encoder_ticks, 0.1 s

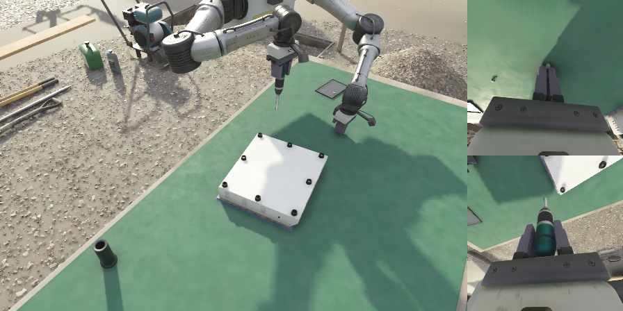R joints 88 60 -75 128 96 -101 67, 401 -259 314, 1 -1 -100, 2 -100 1, 31. L joints 74 7 -105 69 86 -70 -111, 540 -9 17, -8 -1 -100, 11 -99 0, 2. Torso joints 323. Base. Camera 1048 -1000 878, -55 45 -70, 64 77 -1
3047,2730,1194,3504,3145,899,2813,31,2895,2131,850,2828,3028,1247,789,2,323,0,0,2048

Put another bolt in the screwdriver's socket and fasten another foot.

3046,2717,1198,3497,3143,902,2762,0,2923,2138,838,2871,3019,1251,817,0,323,0,0,2048
